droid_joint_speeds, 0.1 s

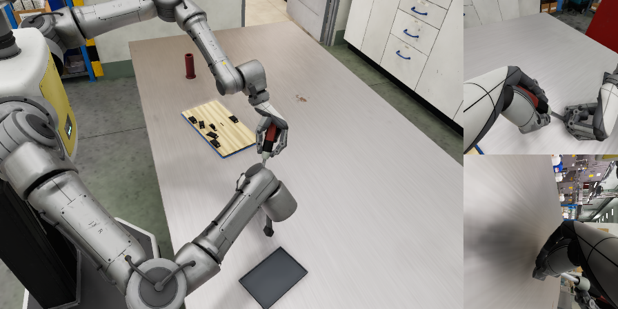R joints 34 56 -35 100 114 -62 -125, 614 -203 13, 53 53 -67, -70 71 0, 0, tips 19 46 122, 20 56 123, 7 48 69, -11 46 62. L joints 100 27 -106 88 99 -23 72, 662 -147 107, -41 -44 -80, -90 35 27, 20, tips 15 -30 134, 26 -65 134, 7 -66 135, -11 -47 60. Torso joints 627. Base. Camera 327 -848 794, 22 70 -67, 95 -30 0

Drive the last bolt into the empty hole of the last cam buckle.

[0.00, 0.00, 0.00, 0.00, 0.00, 0.00, 0.00, 1.00, 0.000, 0.000, 0.000, 0.000, 0.000, 0.000, 0.000, 0.000, 0.000, 0.000, 0.000, 0.000, -0.02, 0.13, 0.18, -0.02, 0.16, -0.19, -0.24, 0.96, 0.000, 0.000, 0.000, 0.000, 0.000, 0.000, 0.000, 0.000, 0.000, 0.000, 0.000, 0.000, 0.000, 0.000, 0.000, 0.00]
